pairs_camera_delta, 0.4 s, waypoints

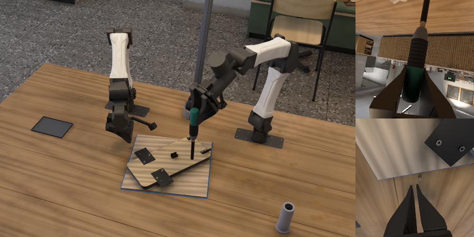R -192 87 1626, -14 74 66, -12 65 -75, 8. L 58 6 1335, -67 74 -9, 63 50 -59, 30. Camera 1150, 1 -77 -64

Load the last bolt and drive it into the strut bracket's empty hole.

R: position x=-7 y=+10 z=-4 rotation rx=-0.6 ry=+7.9 rz=+9.5 grip=+1 | L: position x=+0 y=+0 z=+1 rotation rx=+0.1 ry=+0.2 rz=-0.1 grip=-10
